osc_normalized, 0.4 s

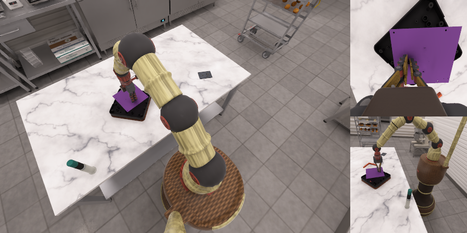R 706 -8 112, 0 0 -100, 99 10 0, 6. Base. Camera 32 151 989, 37 -30 -88, -62 -78 0

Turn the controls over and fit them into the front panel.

[-0.002, -0.037, -0.018, 0.008, 0.004, 0.453, 1.00, 0.000, 0.000, 0.000]
